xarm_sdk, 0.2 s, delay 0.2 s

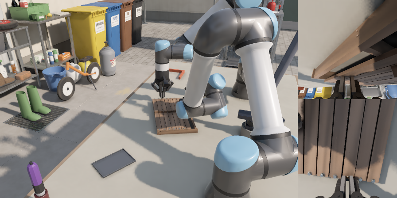R 488 -147 817, -1 -1 -100, 84 54 -1, 5. L 360 -106 811, 64 -37 -68, 50 87 0, 8. Camera 72 1046 1454, 34 -82 -47, -93 -38 -2
right.set_servo_cartesian([487.6, -147.3, 817.0, -179.3, -0.1, 122.5])
right.set_gripper_position(47)
left.set_servo_cartesian([359.8, -106.2, 810.5, -179.8, 47.3, 150.4])
left.set_gripper_position(79)

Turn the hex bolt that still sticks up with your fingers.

right.set_servo_cartesian([487.5, -147.3, 816.3, -179.3, -0.1, 122.4])
right.set_gripper_position(57)
left.set_servo_cartesian([360.0, -106.1, 794.8, -180.1, 45.6, 150.0])
left.set_gripper_position(84)
